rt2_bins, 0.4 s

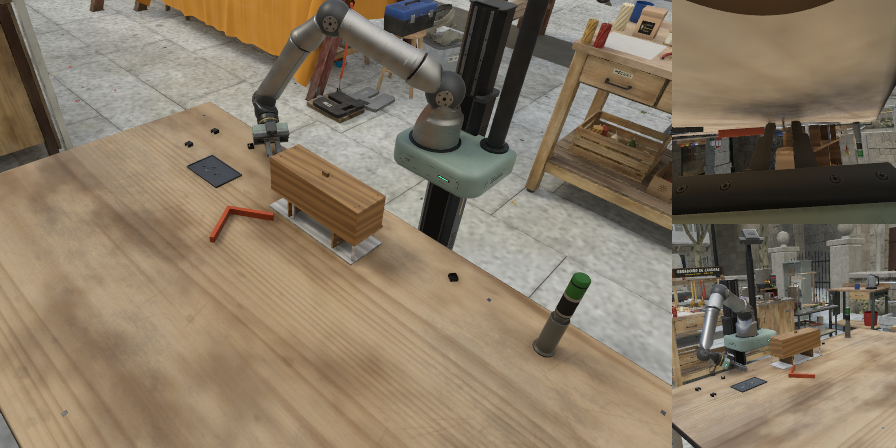R 432 -309 778, 44 77 -47, -87 50 0, 16. Base. Camera 1252 696 1620, -57 -51 -65, -70 71 6

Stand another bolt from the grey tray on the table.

0 130 126 141 121 131 128 218 128 128 128
